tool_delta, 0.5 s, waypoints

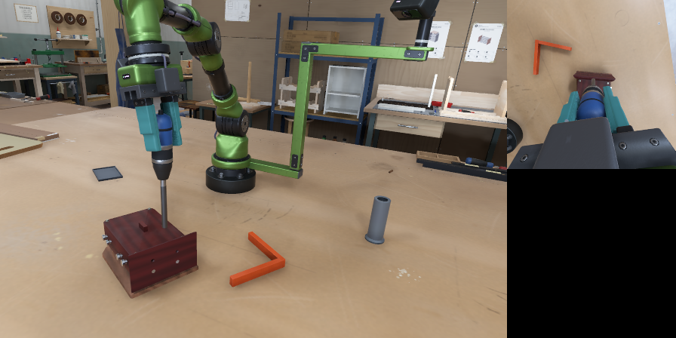R -144 160 545, 16 98 -12, -56 -1 -83, 36. Camera 450, 2 35 94, 100 -5 0

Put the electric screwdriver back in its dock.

R604341516510497451490
